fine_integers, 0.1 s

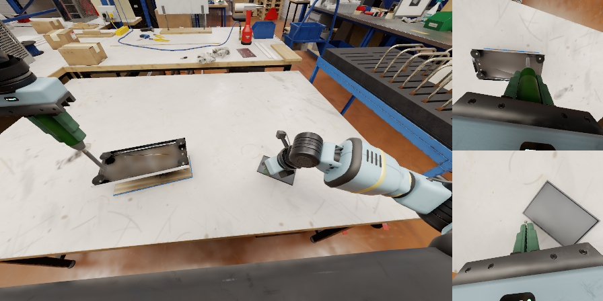R 498 -187 55, 33 20 -92, 34 -94 -8, 2. L 475 335 298, 0 0 -100, -4 100 0, 30. Base. Camera 194 -6 540, 65 -5 -76, -8 -100 0
49834,-18706,5533,-29036,-4918,-5434,172,47465,33537,29816,682,-31404,60,3020,0,0,0

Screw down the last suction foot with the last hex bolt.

49160,-13646,5897,-27467,-5662,-7897,0,47188,28561,30807,3682,-31201,59,97,-9,-9,-1
